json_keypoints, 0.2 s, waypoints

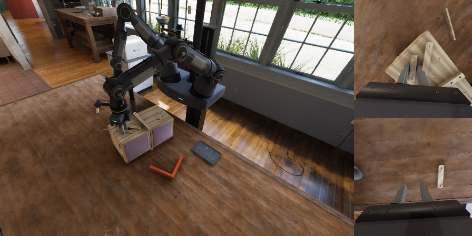R 353 -378 56, -1 0 -100, 0 -100 0, 36. L 642 81 176, 1 -2 -100, -84 -54 1, 23. Base. Camera 901 604 725, -59 -47 -65, -65 76 5
{"right": {"points": [354.1, -378.5, 176.0, 353.1, -350.3, 56.1, 352.8, -405.9, 55.9]}, "left": {"points": [641.4, 83.7, 296.0, 624.4, 69.5, 176.2, 660.4, 92.6, 176.0]}, "base": [0.0, 0.0, 0.000]}

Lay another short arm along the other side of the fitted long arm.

{"right": {"points": [358.9, -397.9, 174.0, 358.3, -369.2, 54.2, 358.2, -424.8, 53.9]}, "left": {"points": [636.7, 94.6, 319.3, 613.4, 77.4, 199.5, 660.6, 107.5, 199.1]}, "base": [0.1, -0.8, 0.000]}
